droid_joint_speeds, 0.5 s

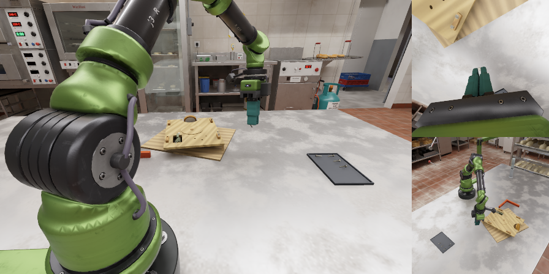R joints 21 42 -21 77 -16 84 61, 386 -286 103, -17 -1 -99, 80 -59 -13, 6. Camera -174 -122 314, 90 -2 -43, -3 -100 -1

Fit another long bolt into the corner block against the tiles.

[0.06, -0.17, 0.39, 0.28, 0.39, -0.07, -0.52, 0.96]
